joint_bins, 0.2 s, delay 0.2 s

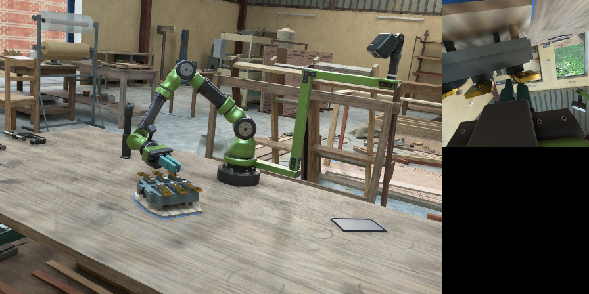R joints 54 47 16 107 18 103 -2, 345 -52 104, 16 97 -20, -98 17 3, 11. Camera 1481 820 532, -83 -51 -23, -54 83 10

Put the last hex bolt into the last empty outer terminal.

128 130 127 128 128 127 127 0
